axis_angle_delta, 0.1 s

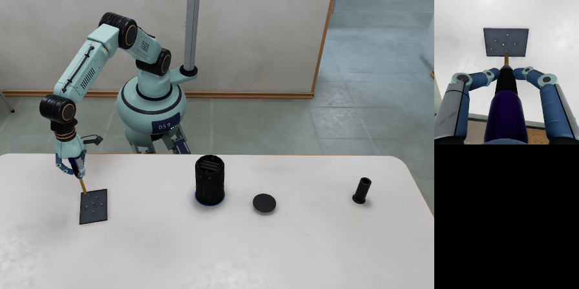R 347 -473 198, -1 -1 -100, 65 -76 0, 22, tips 0 -20 145, 16 10 146, -15 9 145. Base. Camera 1341 -573 1109, -62 41 -66, 54 84 1

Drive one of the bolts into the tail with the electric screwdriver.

position: 0.0 0.0 -0.3; rotation: -0.65 -0.71 0.26 0.1; gripper: 2.3; thumb: 0.1 3.0 -1.8; index: -3.8 -2.2 -3.3; middle: 3.7 -2.0 -3.2
base: 0.0 0.0 0.0
